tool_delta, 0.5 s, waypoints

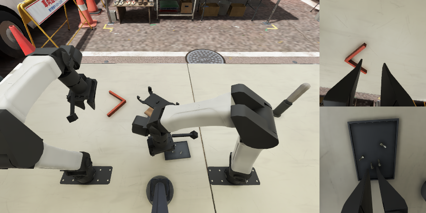R 48 615 252, 3 100 0, 25 -1 -97, 15. L -302 480 373, 1 97 25, -100 1 0, 40. Camera 639, 0 78 62, 100 0 0

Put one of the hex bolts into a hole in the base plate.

R501497508501501500501 L500500500
